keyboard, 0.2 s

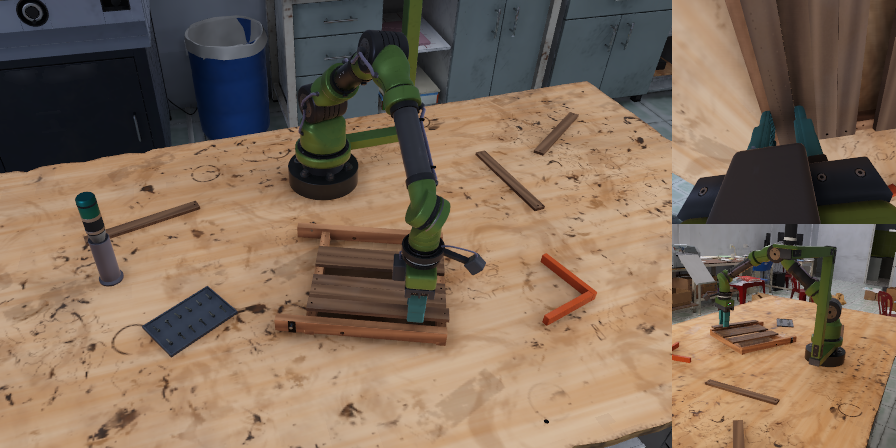R 143 797 731, 0 100 0, 11 0 99, 26. Camera 857, 0 64 77, 100 0 0

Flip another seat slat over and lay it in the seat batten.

> a1 f2 k2 x4
